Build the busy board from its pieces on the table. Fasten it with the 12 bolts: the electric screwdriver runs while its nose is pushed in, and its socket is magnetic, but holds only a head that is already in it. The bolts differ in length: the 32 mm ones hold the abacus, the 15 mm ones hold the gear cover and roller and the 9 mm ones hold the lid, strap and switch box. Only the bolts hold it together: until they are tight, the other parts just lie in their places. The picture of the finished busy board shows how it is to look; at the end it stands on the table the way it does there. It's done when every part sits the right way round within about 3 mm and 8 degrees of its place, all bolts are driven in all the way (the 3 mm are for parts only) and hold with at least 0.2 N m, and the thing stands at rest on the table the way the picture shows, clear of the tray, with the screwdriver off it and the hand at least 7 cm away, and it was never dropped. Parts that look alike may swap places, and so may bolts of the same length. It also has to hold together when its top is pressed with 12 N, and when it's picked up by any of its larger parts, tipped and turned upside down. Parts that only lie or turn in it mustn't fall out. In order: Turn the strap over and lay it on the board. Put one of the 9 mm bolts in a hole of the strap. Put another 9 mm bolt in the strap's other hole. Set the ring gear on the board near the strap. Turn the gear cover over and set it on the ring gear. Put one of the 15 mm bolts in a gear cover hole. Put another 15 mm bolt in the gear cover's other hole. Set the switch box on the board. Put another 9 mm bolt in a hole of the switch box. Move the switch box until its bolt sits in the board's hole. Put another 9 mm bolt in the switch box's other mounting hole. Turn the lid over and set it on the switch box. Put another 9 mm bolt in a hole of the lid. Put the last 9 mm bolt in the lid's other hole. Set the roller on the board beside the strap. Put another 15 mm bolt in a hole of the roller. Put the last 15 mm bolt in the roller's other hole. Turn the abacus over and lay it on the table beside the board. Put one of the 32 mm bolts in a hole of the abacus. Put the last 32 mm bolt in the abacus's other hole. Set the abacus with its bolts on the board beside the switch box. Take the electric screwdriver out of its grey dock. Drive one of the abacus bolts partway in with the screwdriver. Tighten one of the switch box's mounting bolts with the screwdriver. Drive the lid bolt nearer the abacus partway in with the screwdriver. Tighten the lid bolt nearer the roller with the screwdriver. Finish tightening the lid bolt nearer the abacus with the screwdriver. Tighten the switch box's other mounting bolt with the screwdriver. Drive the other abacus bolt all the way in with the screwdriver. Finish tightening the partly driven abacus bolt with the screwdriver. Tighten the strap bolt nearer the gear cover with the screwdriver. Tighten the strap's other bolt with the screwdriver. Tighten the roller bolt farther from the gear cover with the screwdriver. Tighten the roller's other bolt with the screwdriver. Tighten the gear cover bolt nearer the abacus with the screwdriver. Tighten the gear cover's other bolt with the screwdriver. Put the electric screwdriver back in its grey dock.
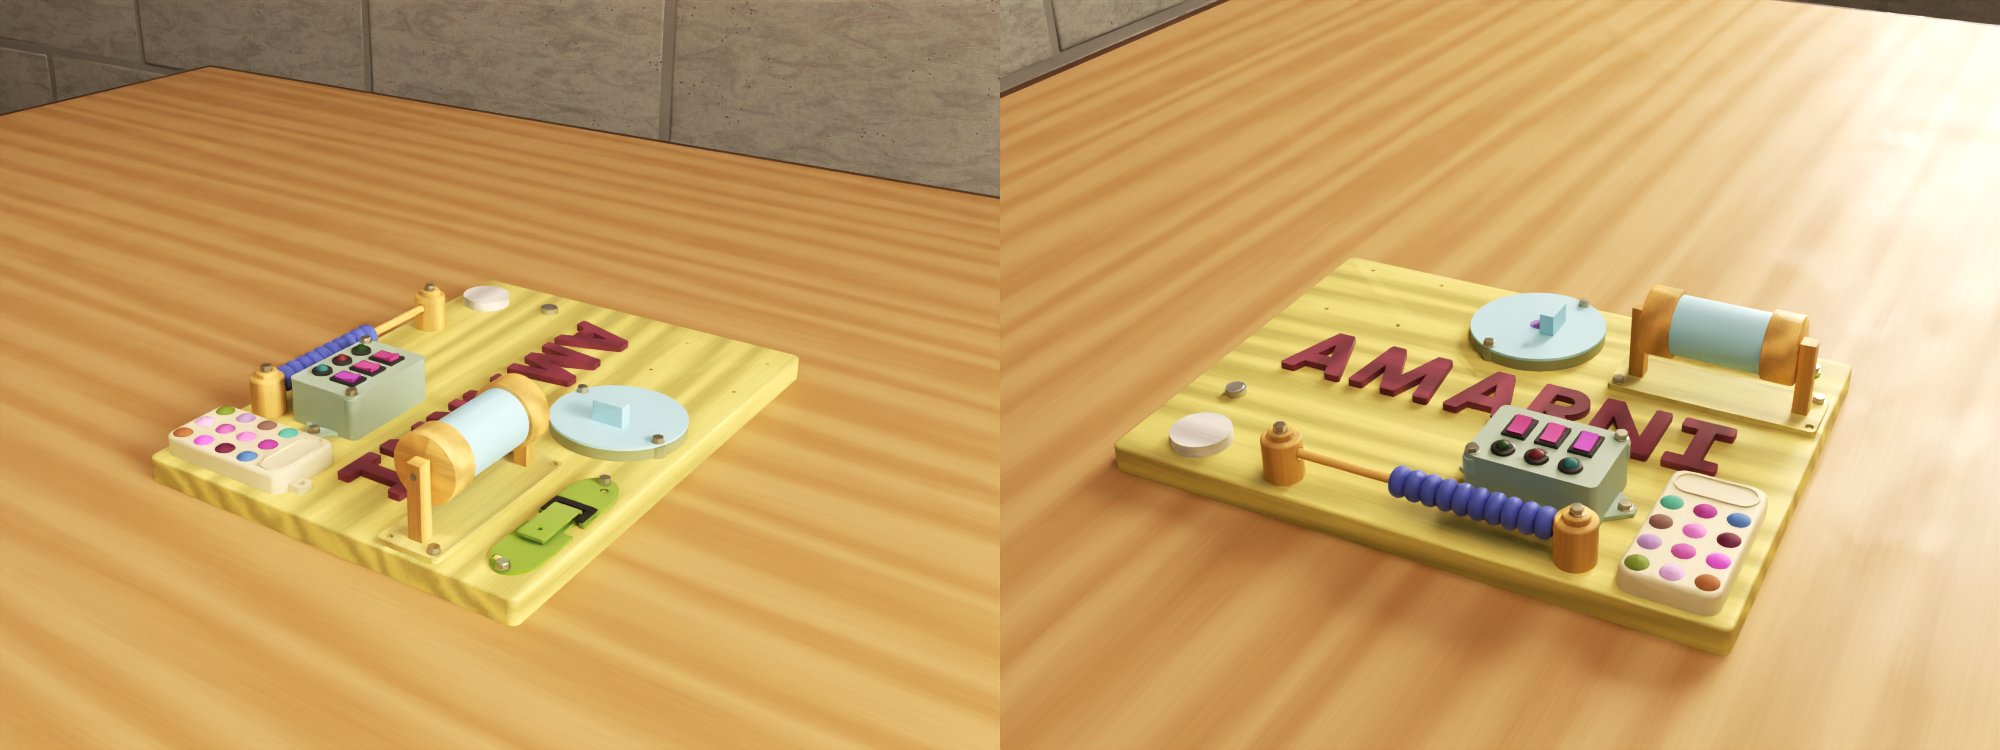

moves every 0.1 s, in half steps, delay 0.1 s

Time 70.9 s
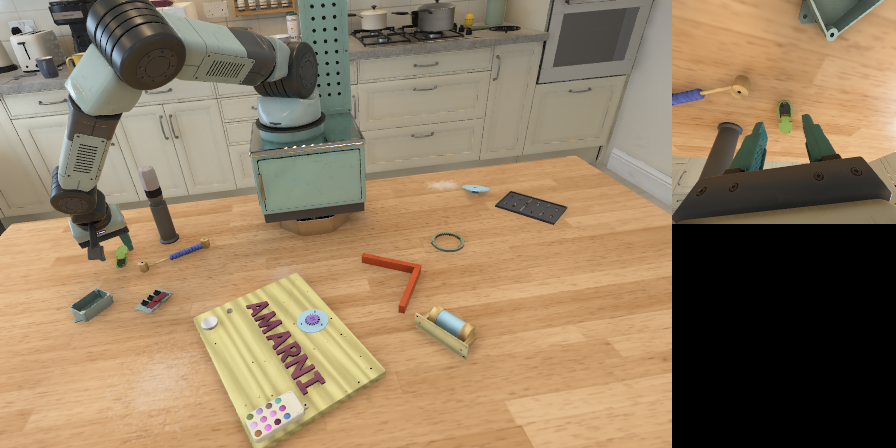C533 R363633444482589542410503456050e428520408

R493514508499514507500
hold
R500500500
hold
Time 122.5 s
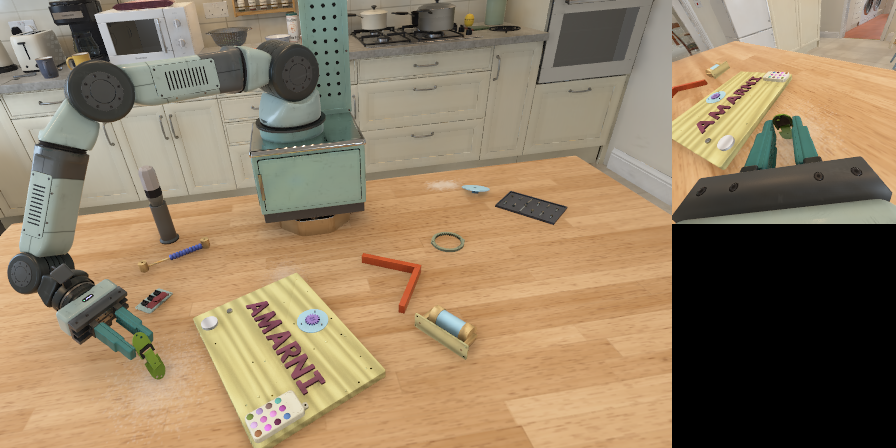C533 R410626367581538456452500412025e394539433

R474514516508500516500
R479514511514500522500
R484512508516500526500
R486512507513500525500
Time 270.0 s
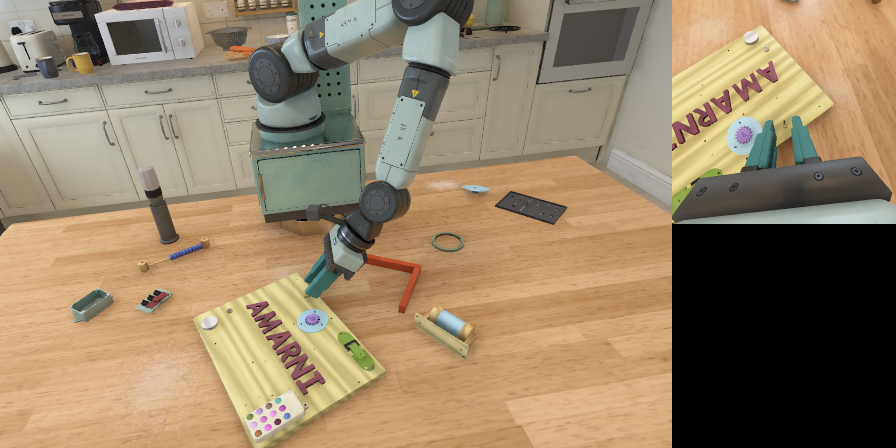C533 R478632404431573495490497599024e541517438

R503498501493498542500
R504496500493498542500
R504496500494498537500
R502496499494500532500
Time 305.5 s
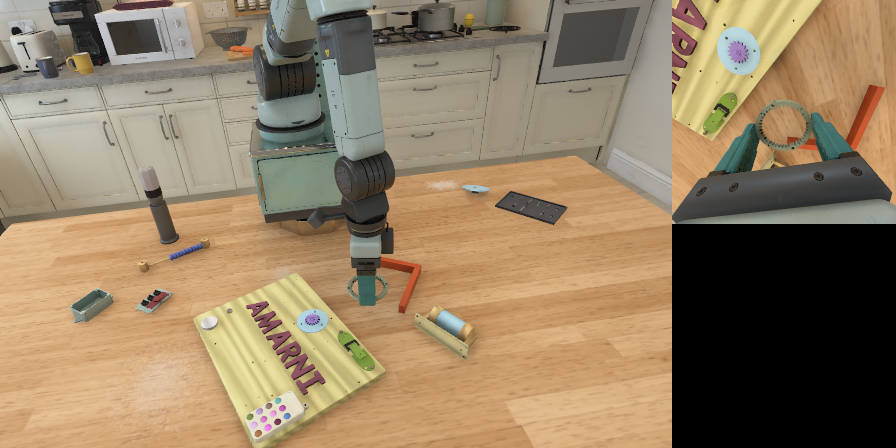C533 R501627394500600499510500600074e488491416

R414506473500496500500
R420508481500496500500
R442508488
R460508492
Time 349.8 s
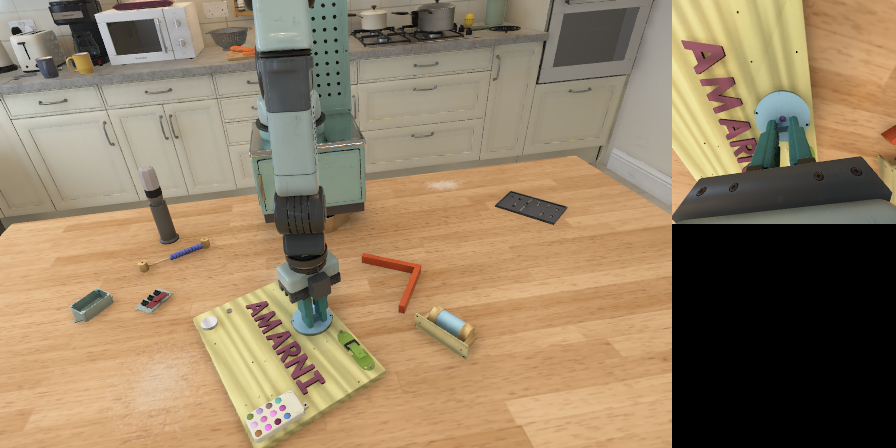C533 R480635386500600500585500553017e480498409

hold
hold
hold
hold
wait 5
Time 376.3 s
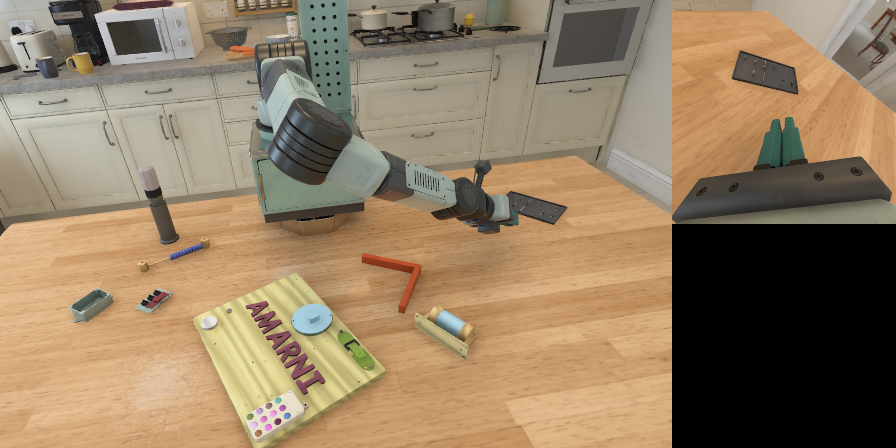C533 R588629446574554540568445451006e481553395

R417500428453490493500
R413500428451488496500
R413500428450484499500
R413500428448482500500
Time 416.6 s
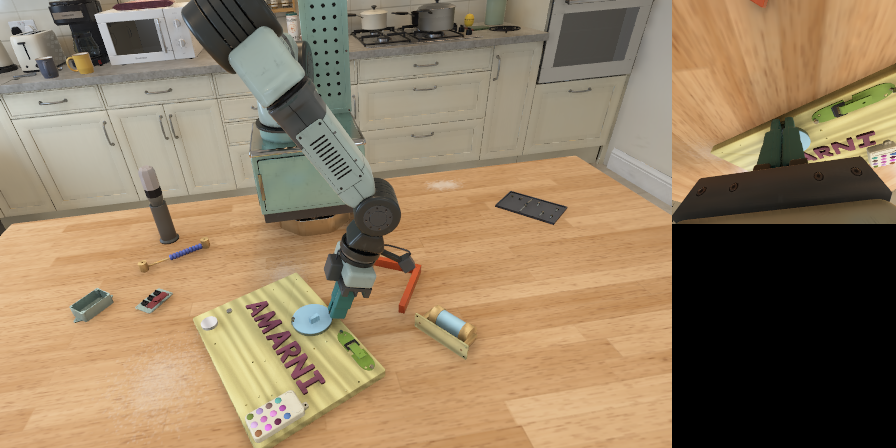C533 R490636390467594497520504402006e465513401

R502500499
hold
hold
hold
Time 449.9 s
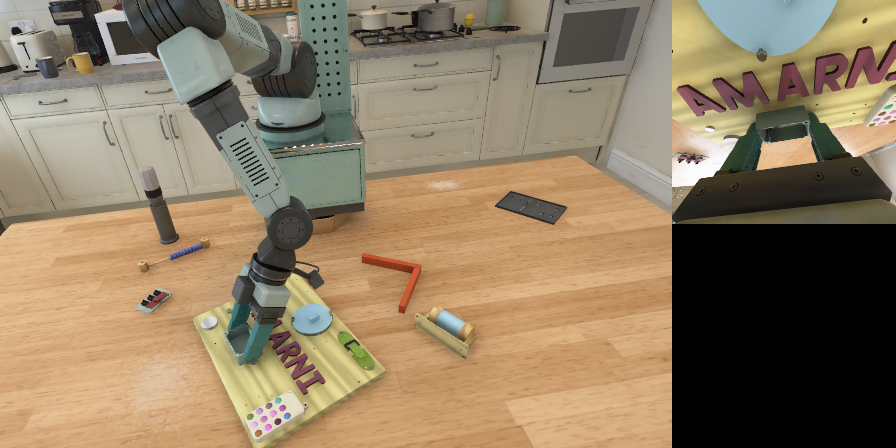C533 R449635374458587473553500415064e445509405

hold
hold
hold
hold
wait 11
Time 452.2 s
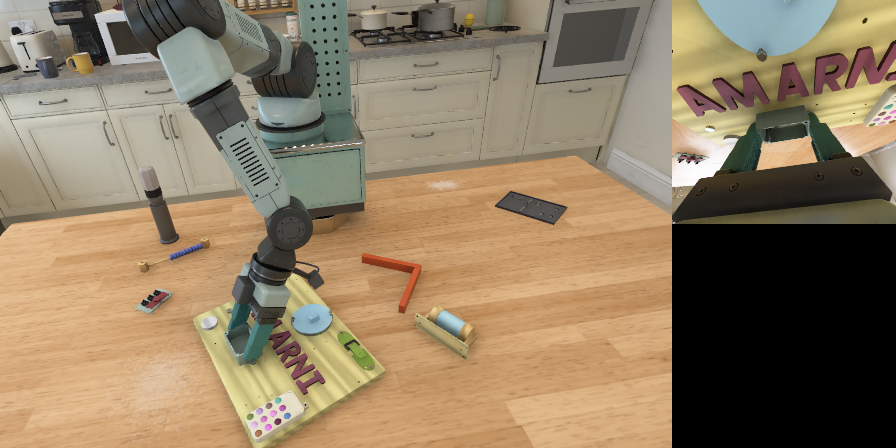C533 R449635374458587473553500415064e445509405

hold
hold
hold
hold
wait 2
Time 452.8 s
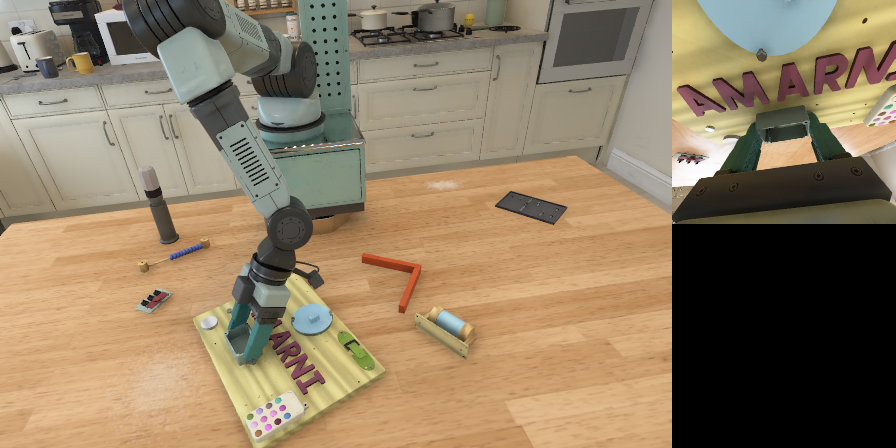C533 R449635374458587473553500415064e445509405

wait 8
R498502501
hold
hold
hold
hold
hold
hold
hold
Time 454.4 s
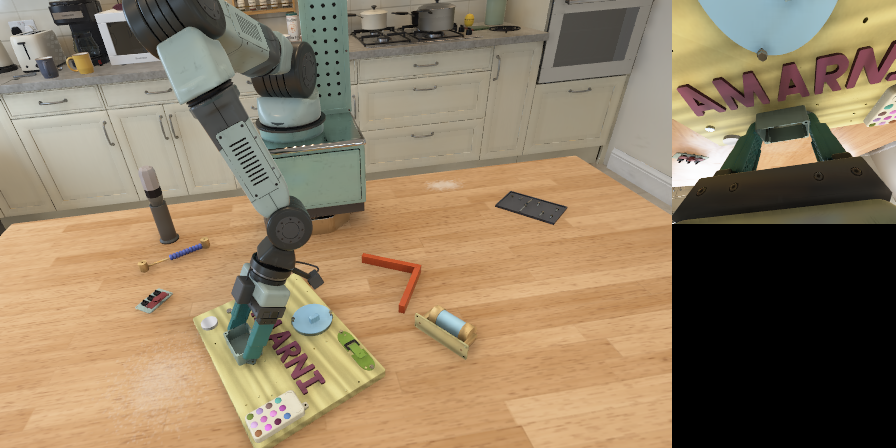C533 R449635374458587473553500415064e445509405

hold
hold
hold
hold
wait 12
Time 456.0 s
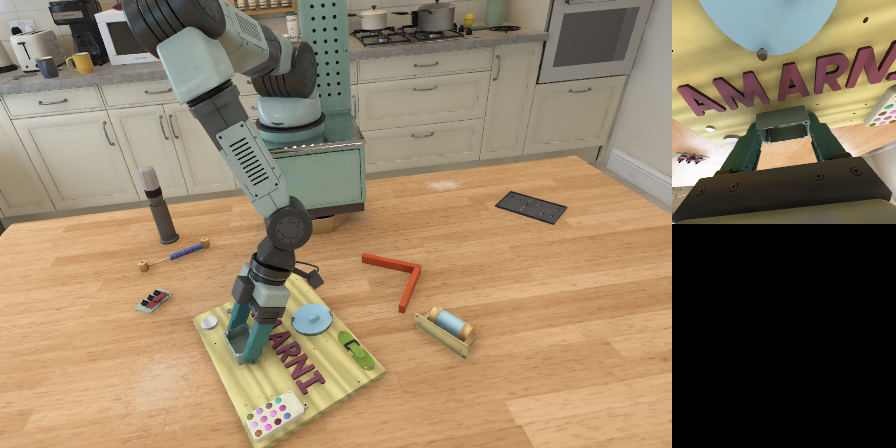C533 R449635374458587473553499415064e445509405

hold
hold
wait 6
R498502501500502500514
R498502501500502500507
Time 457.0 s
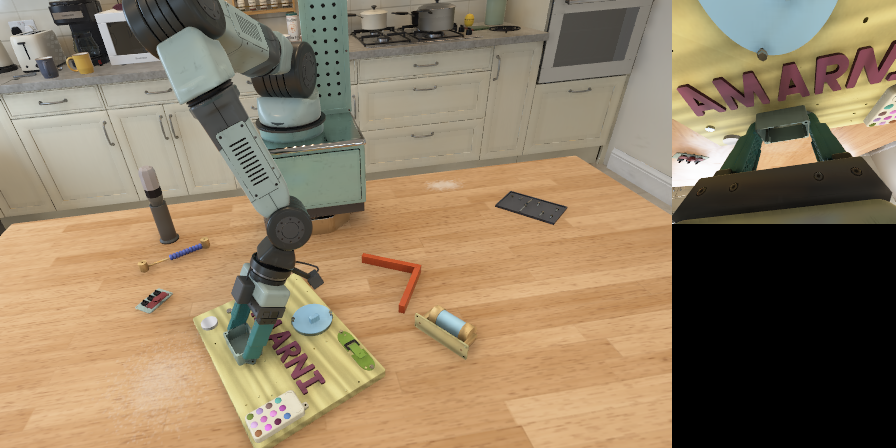C533 R449635374458587473553499415064e445509405

R498502501500500500500
hold
hold
hold
hold
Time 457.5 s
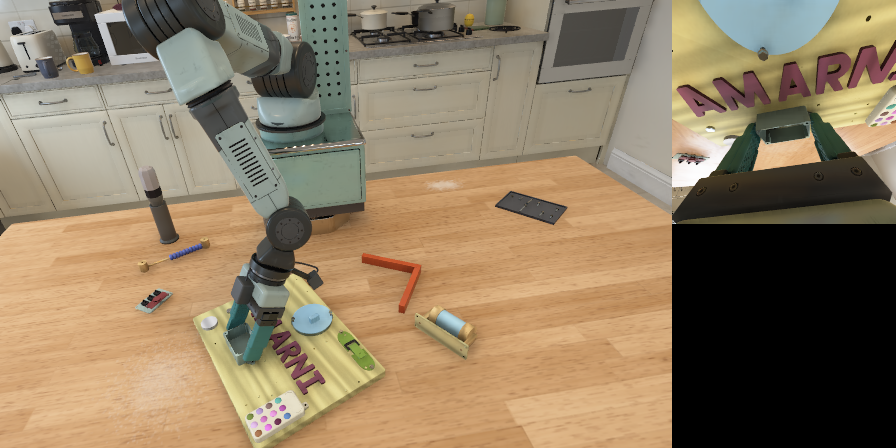C533 R449635374458587473553499415071e445509405

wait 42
R503494501
R503480501
R507462501
R517444498499500498500
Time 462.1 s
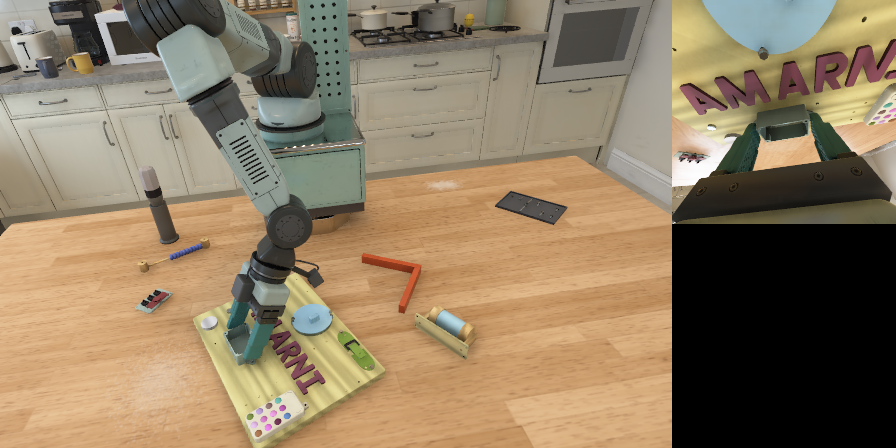C533 R449632374458587473553499415071e446506407

R540444495499498494500e512452523
R574464495499494489500
R601490499500492487503
R613506504500492487500e537510485
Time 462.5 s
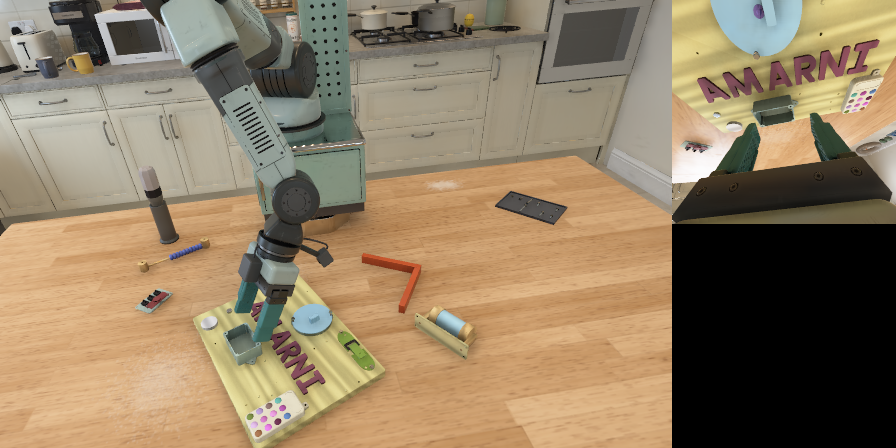C533 R461623373463588471555496417071e451499409

R612510511500492487491
R609508522500492487500
R606506530502492486481e539510489
R607508537503494485500
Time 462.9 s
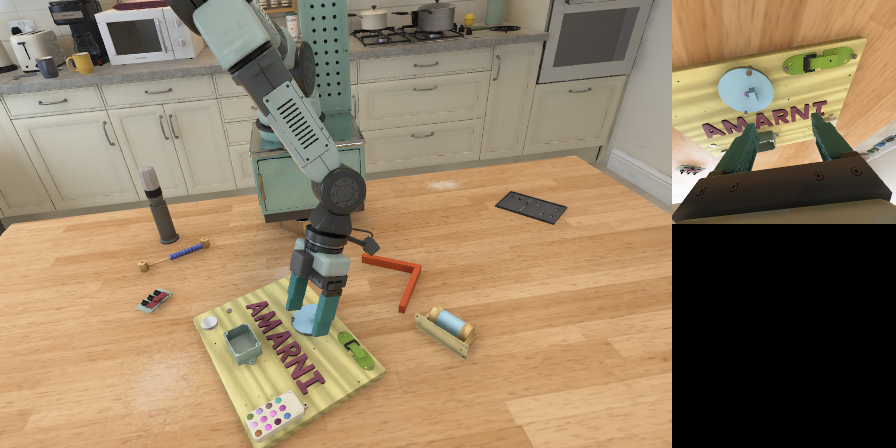C533 R484625377473591469559490420065e459502406

R604510538504494487489
R604508543504492487500e544518488
R599506547505492488493
R595506552505494488500
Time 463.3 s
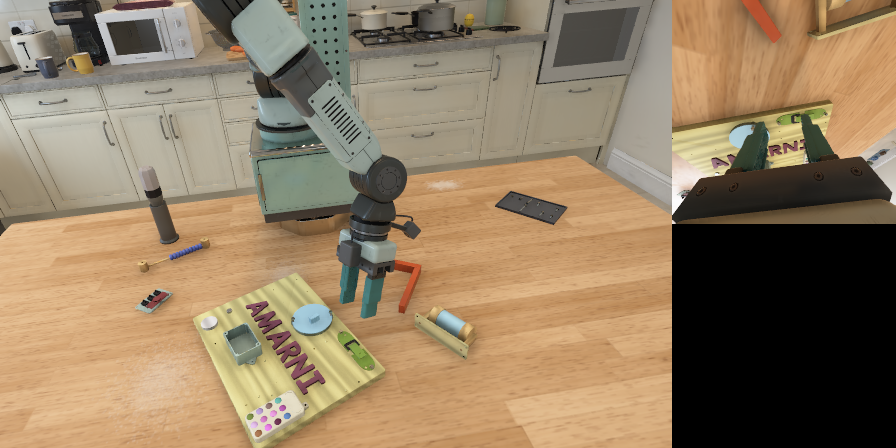C533 R505626385484594471562487423041e468505404

R596506554508494489493e546518494
R594504555508494489500
R591502558509492491493
R590500564509492491500e551518498
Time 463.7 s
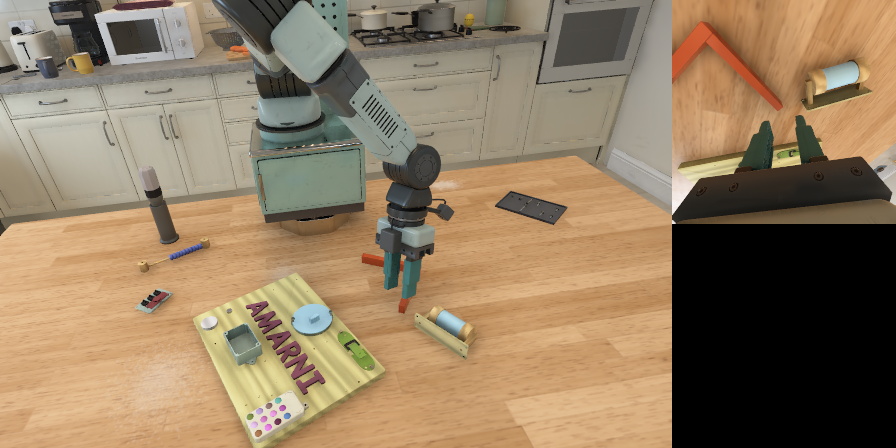C533 R525628396492597475564486425027e479508403

R588500569510494493496
R592502576510494493500
R588504578511494494500
R585506580512494496500e562528506
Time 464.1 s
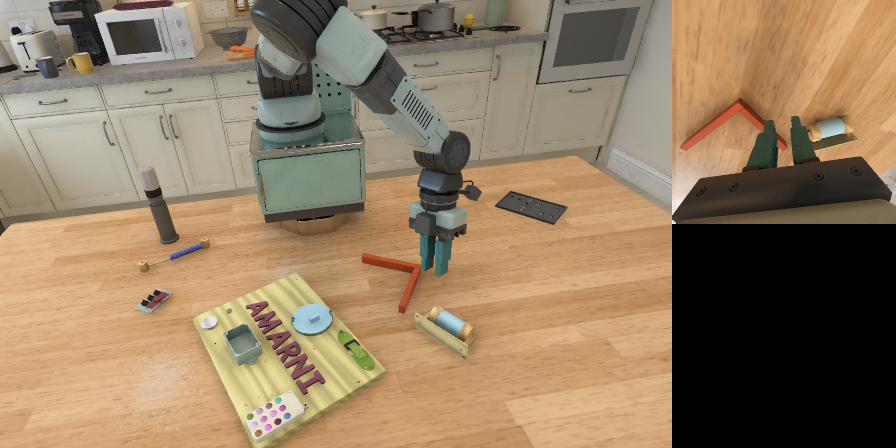C533 R543628411498598481567487427022e492512404

R577506579512494496500
R578506585512494496500
R575506583511494499500
R575506587511494499500
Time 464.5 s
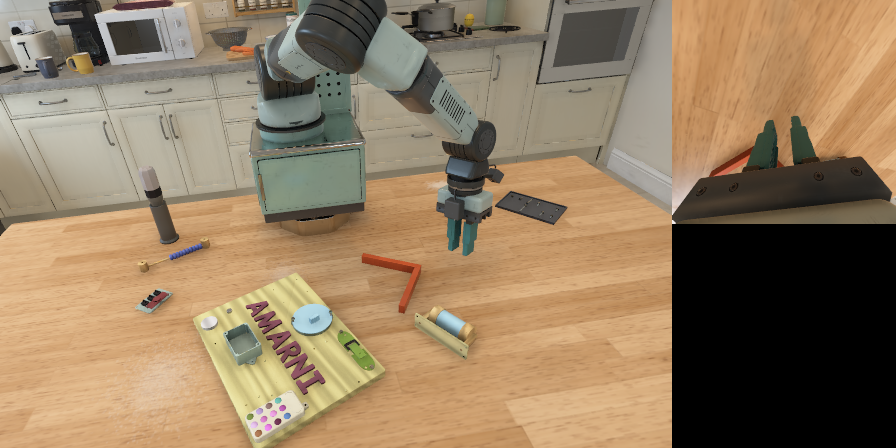C533 R560629428501599489570492429022e505518407

R572506586509496500500e568534526
R570504590510496502500
R569502588510494502500
R567504585510494502500
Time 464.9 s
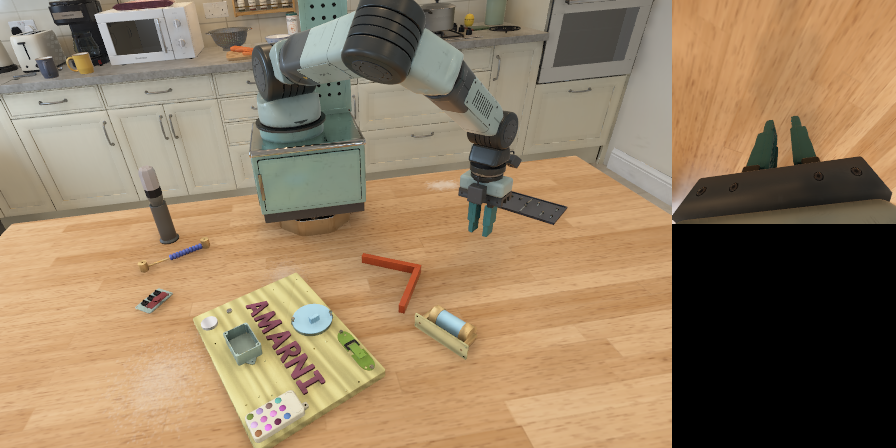C533 R574630446500600496572498431022e520525413

R567508585508496503500
R569510588506496503500
R569508588506496503500
R567506589506496503500
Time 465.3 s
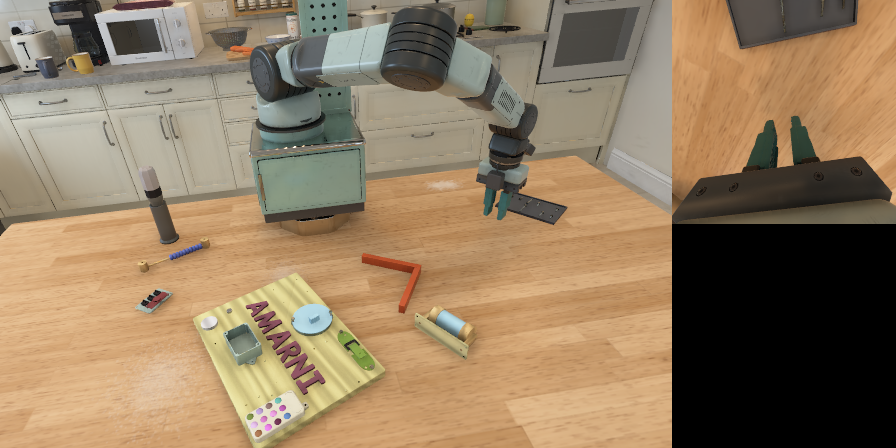C533 R588632464498600502575503434022e534532424

R564502588506496503500
R561502590505496504500
R558504589505496504500
R550510578505496504500
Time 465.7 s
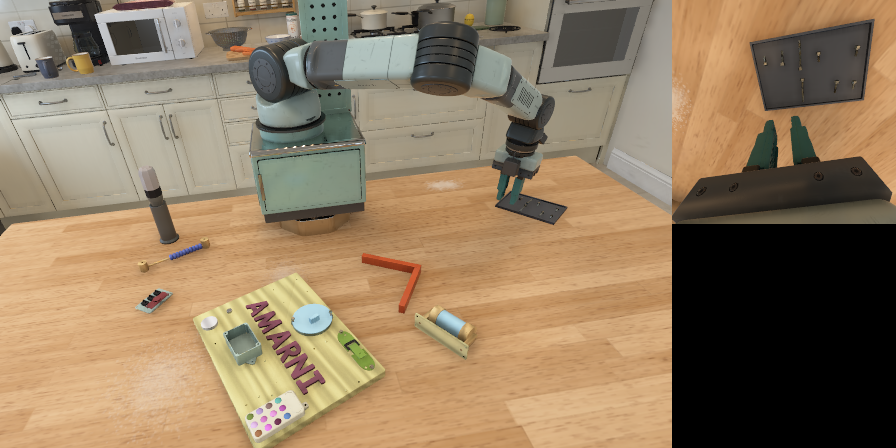C533 R601632482494600506576508436022e546539439

R542514564
R528512544501498502500
R515508528501498502500
hold
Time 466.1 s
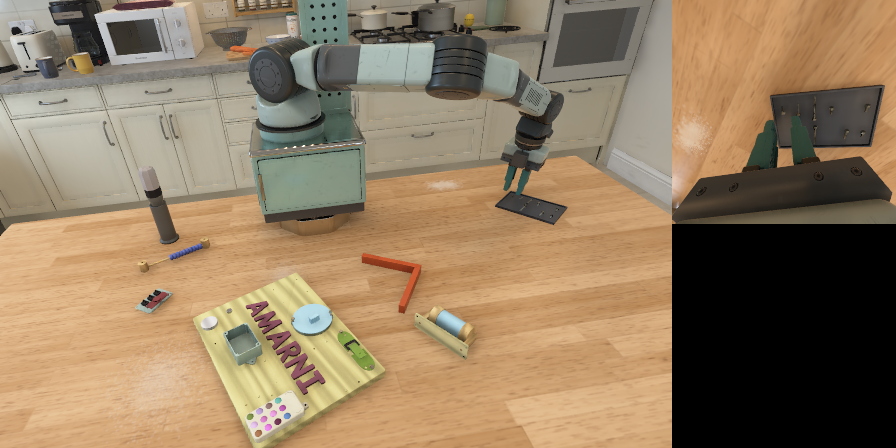C533 R609634494491599507577511438022e552544449

R502502504
hold
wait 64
R500500500500500500492
R499506498
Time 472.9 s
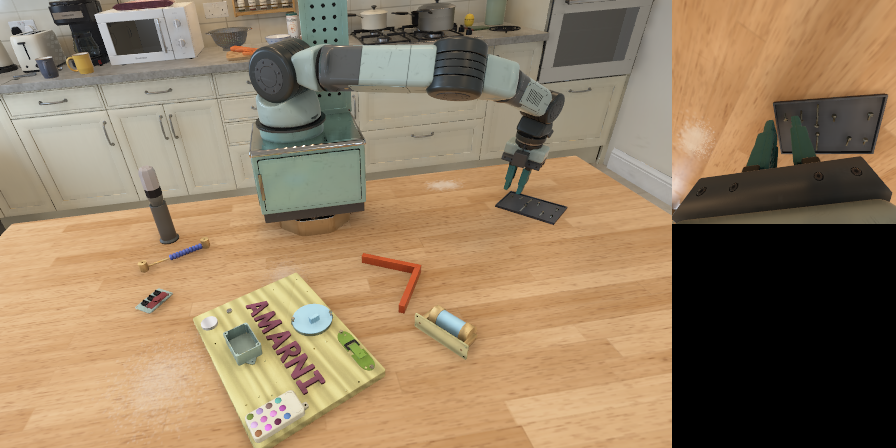C533 R609635495491599508578512438022e552544449

R499516498502502499489
R499522498
R499520498500502500500
R502516499
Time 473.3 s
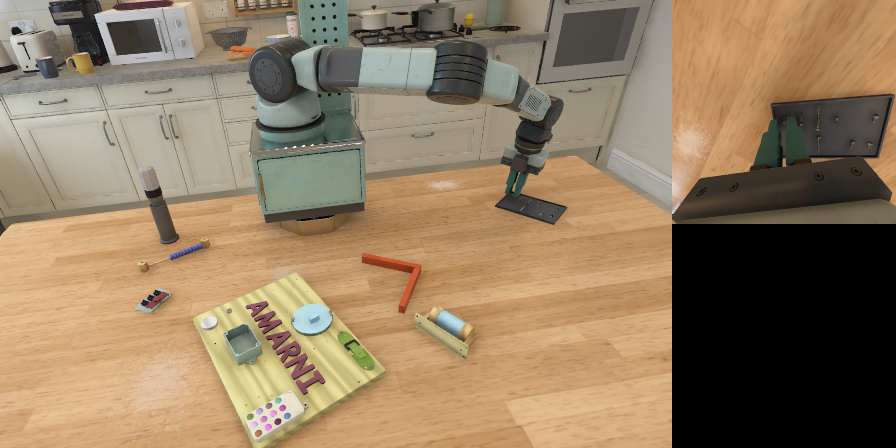C533 R609638495491599508577512437011e552546449

R500516500
R500510500
hold
R500502500500500500489
hold
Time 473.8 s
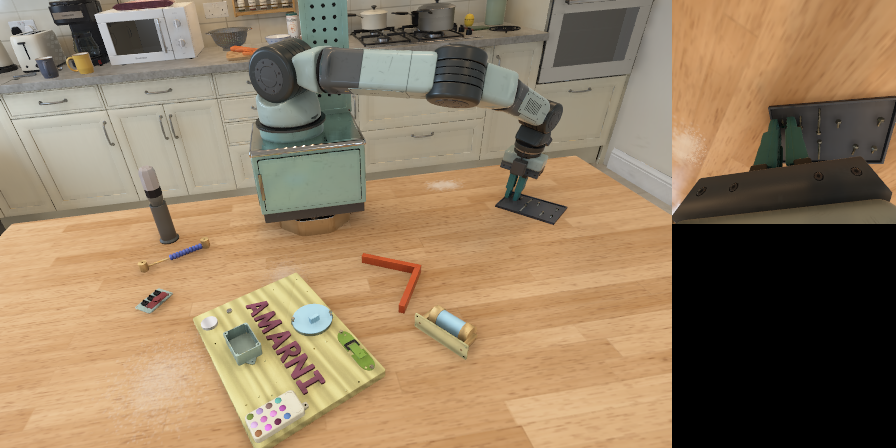C533 R609640495491599508577512437011e552548449

hold
hold
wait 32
R499500498
R496488497e494496489
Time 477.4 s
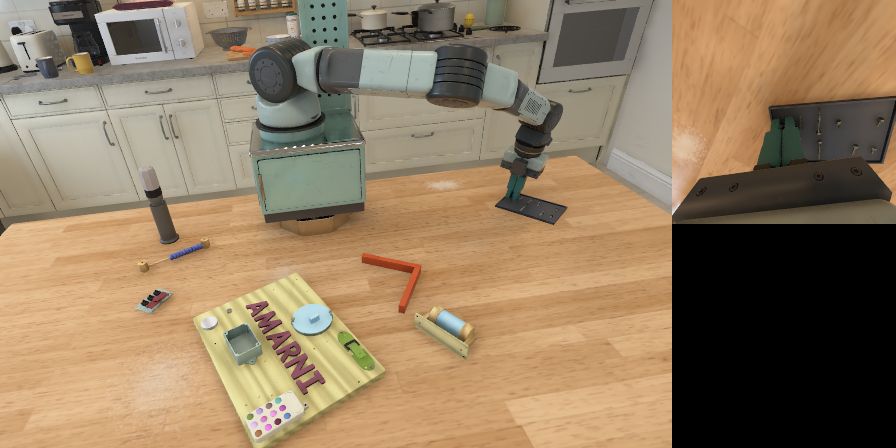C533 R609640495491599508577512437006e552547449

R485476490
R467470472500504500500
R447476451500506500500
R432484439500508500500
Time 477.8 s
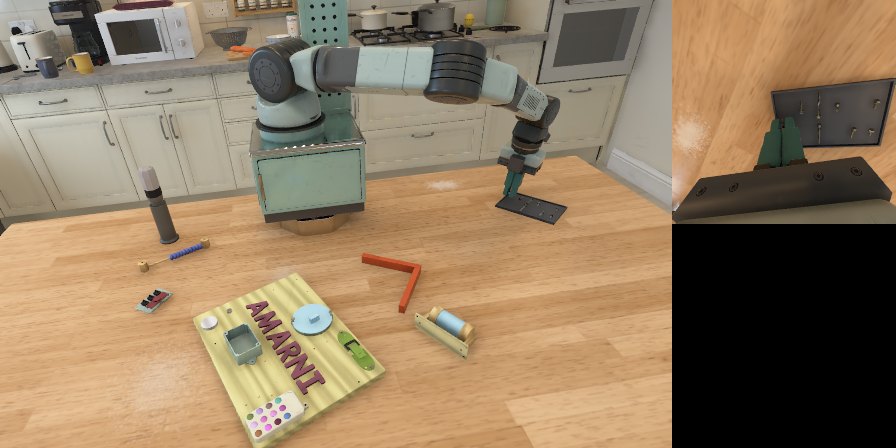C533 R603635489492599508575511435006e548542441

R425490435500508500500
R419492432500508500500
R416496434500508500500
R416496438499510498500
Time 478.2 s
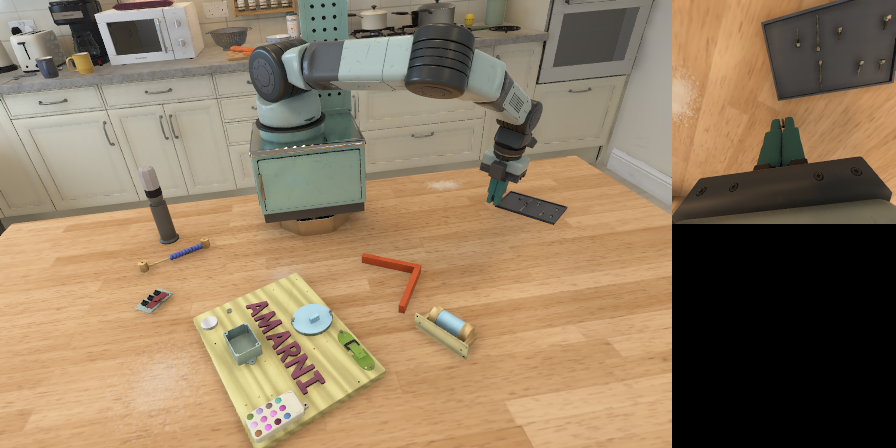C533 R587634476493599509572511431006e536534426

R416496438499510498500e431470437
R416496438500510500500
R413498437500510500500
R409500437500512500500
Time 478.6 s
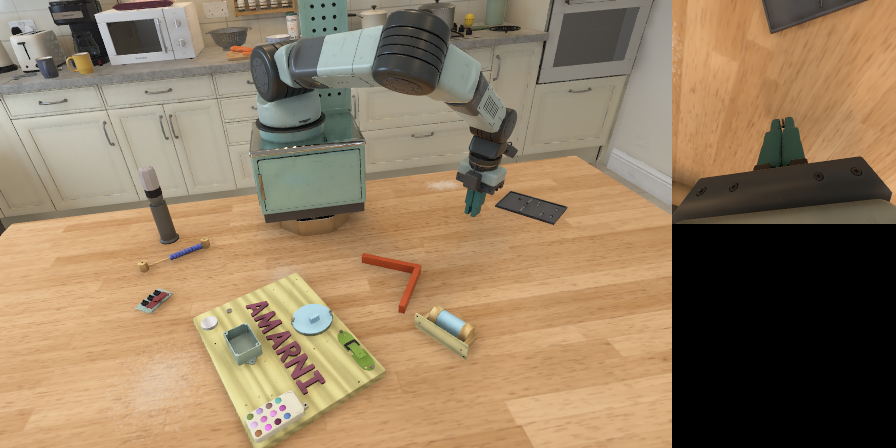C533 R569633463495600509566510426006e521528414

R409500439499512498500
R410498441497514499500e416474460
R410496441497514499500
R412496444499516498500
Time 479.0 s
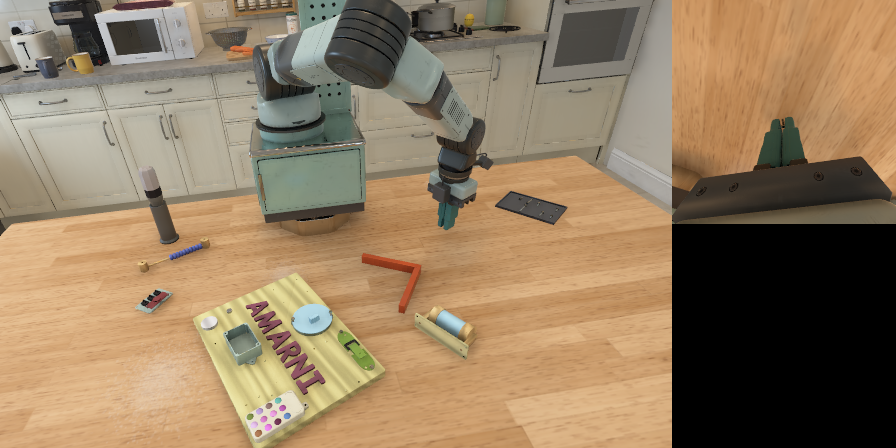C533 R550633450497600508559508420006e504522405

R412496444499516498500
R412496444498516501500e408474480
R412498440498518501500
R417500435497520499500
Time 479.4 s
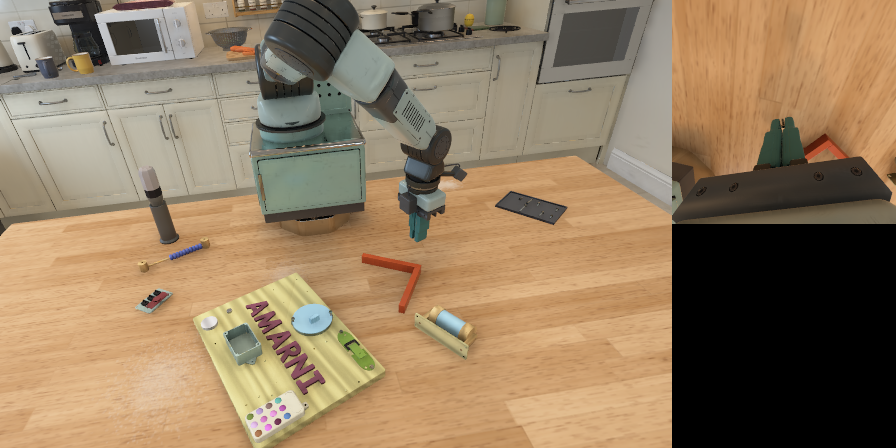C533 R532632439499600507549507413006e485516401

R418498434497520499500
R416496438496520500500e404476503
R413496451496520500500
R405496464497520499500
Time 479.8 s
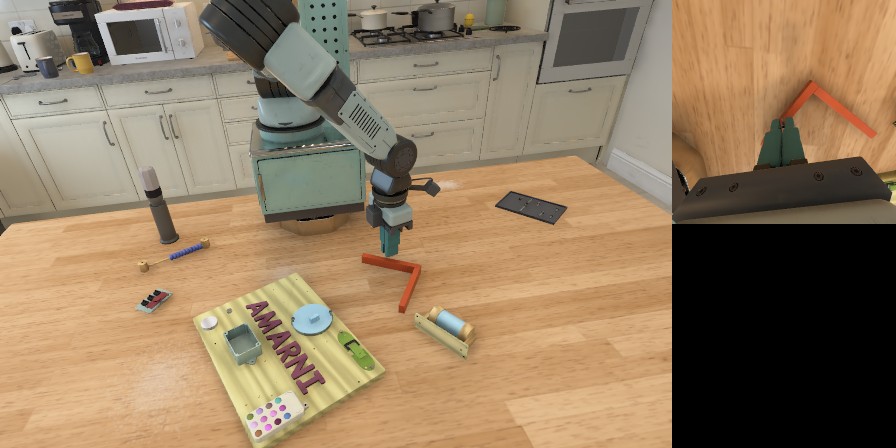C533 R515631426501600505536504407006e466511401

R398498474497520499500e405478520
R394502479496522502500
R397506479496522502500e409488525
R397508479496522502500
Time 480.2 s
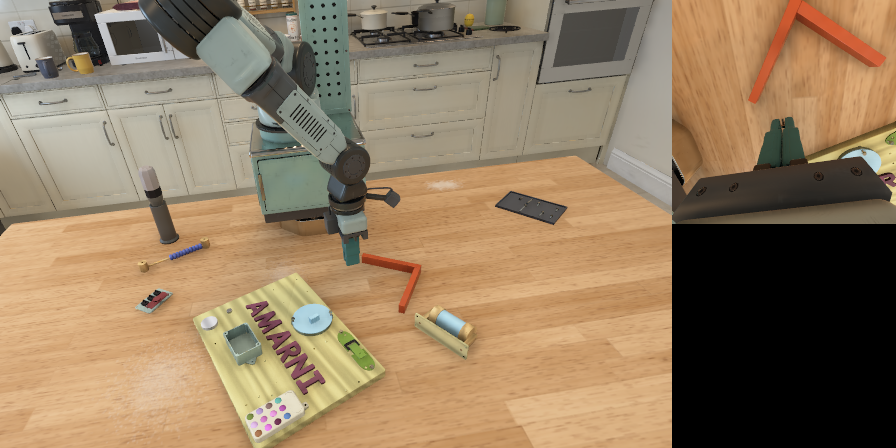C533 R493631421501600502521502402006e446507406

R398508481496524502500e413490536
R400504485497524504500
R407504490499520503500e429488542
R424512497498516501500
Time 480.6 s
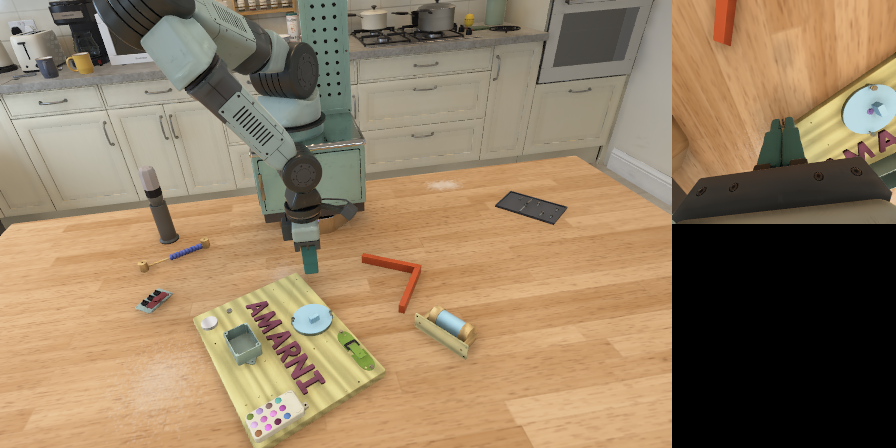C533 R473633418500600501505501400006e430504414

R450520499498512501500
R478522500
R492518497500502500514
R499510498500500500508
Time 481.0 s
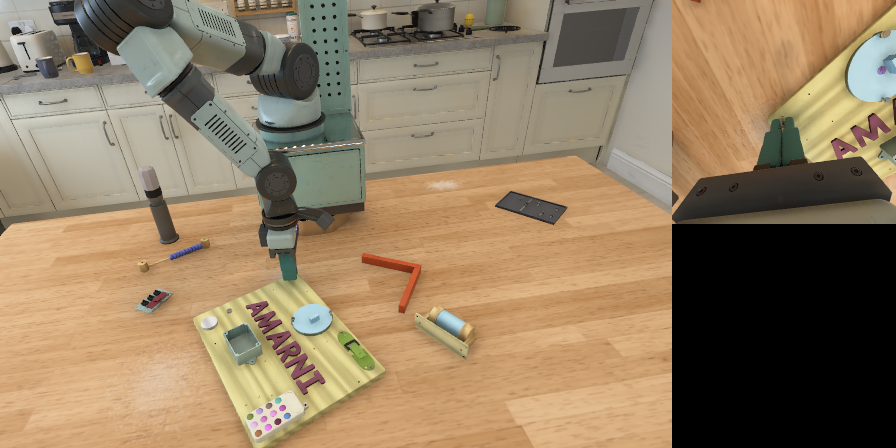C533 R466637418500600500500500400006e423508415

hold
hold
R500498500
R503490501500500496500
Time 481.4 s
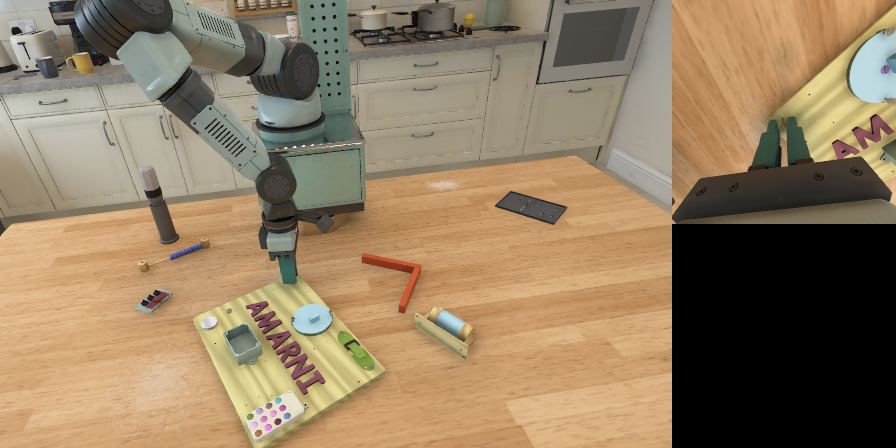C533 R466637418500600500500500400014e423509415

R503486501501500488500
R502490499503500480500
R500496500503500471500
R502498499504500464500
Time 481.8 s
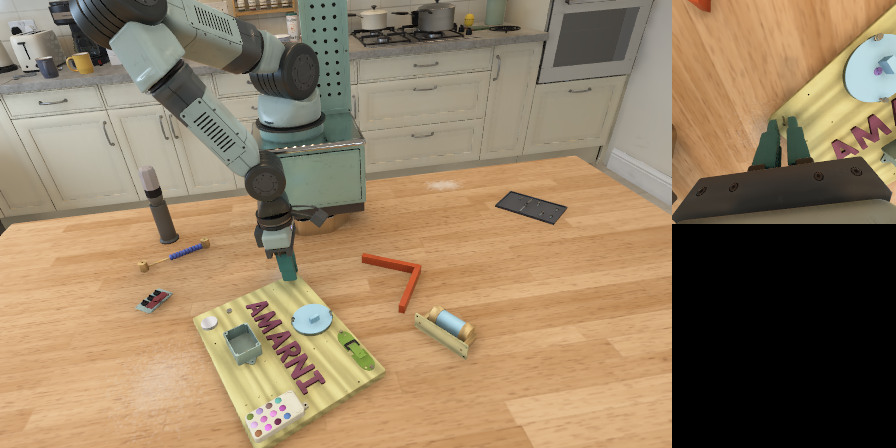C533 R467635418513599501500501400014e419506420

R501498502504500460500
R501498502502500456500
R498498501500502457503
R499496498501502459500
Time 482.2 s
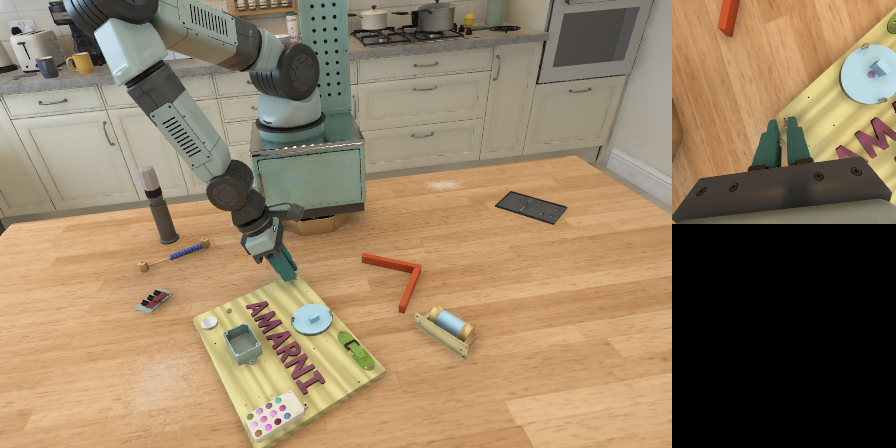C533 R467635418541591503500503400014e417504423

R499494498500500457506
R500494500500500457500
R498494501500502457503
R500492500500502457500
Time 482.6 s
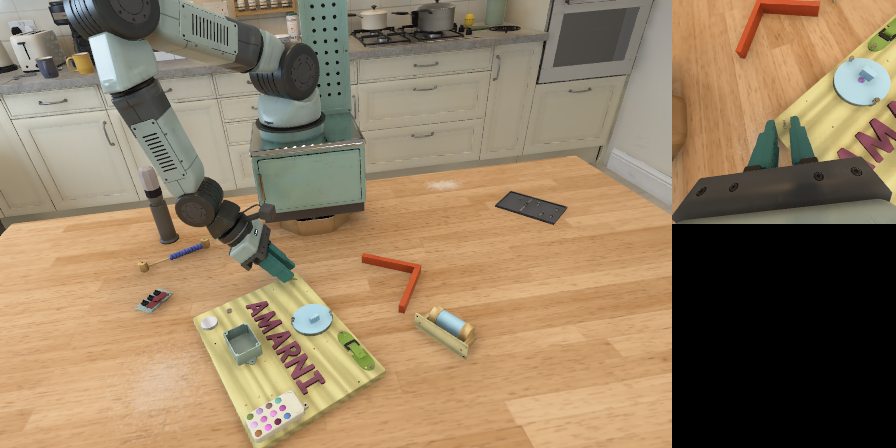C533 R466633418566575502501503400023e415509421

R497492499499502455500
R497492499498502458500
R496494500498502461500
R497494499498502465500
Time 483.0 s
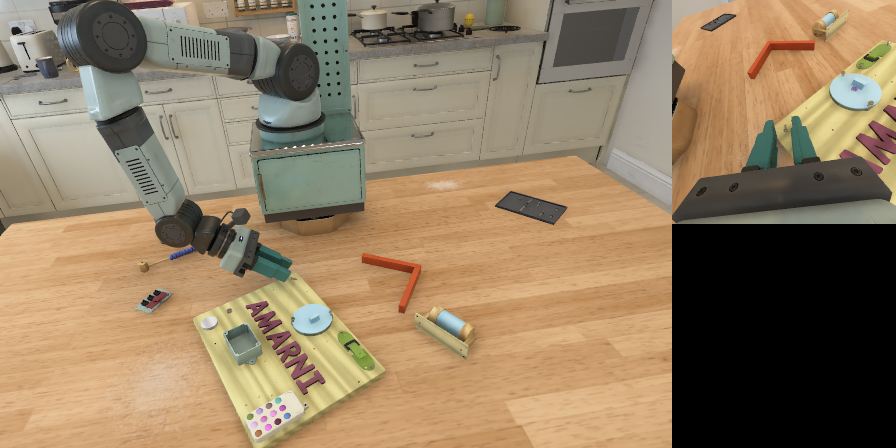C533 R466632418585552501500502400023e407520423

R498494501497502472504
R498496501497500481500
R498498501498500488500
R500500500499500494497
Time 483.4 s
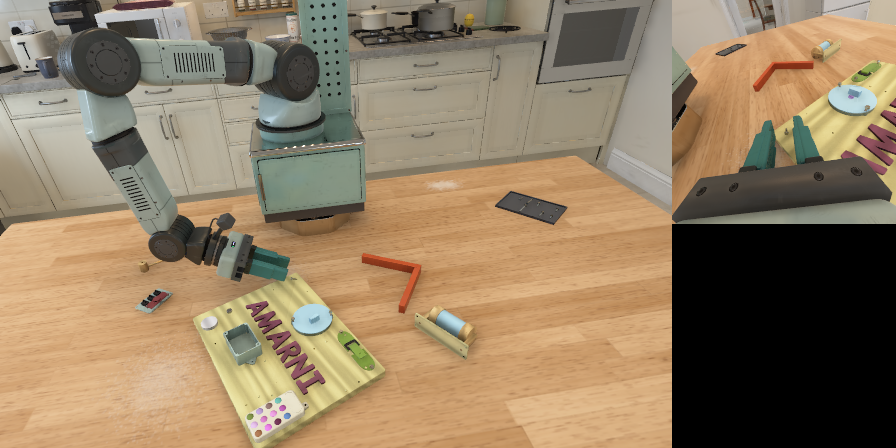C533 R465631418592538500500500400027e402527425

R500500500
hold
hold
hold
hold
